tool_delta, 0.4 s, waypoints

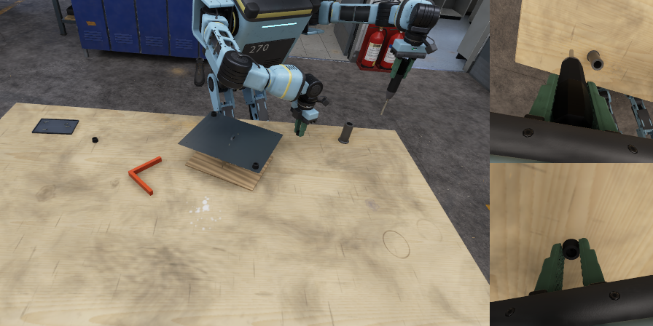R 298 768 1107, 1 100 0, 51 0 -86, 20. L 616 495 1131, 0 100 1, -100 0 -10, 33. Base. Camera 837, 6 65 75, 100 -10 0

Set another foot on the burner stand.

R421514453500500500480 L500500498499500501467 B500500500
